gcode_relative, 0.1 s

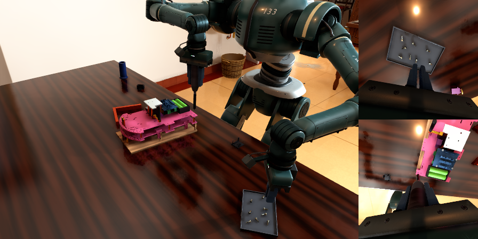R 378 -40 218, 0 0 -100, 34 -94 0, 32. L 485 403 52, 1 -3 -100, -70 -71 2, 7. Base. Camera 1031 685 634, -53 -67 -51, -78 62 0

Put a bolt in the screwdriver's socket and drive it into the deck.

T1 G91 G1 X0.0 Y0.0 Z0.0 A0.0 B0.0 C0.0 S0.2
T2 G91 G1 X1.2 Y0.9 Z-0.5 A0.0 B0.0 C0.0 S8.7
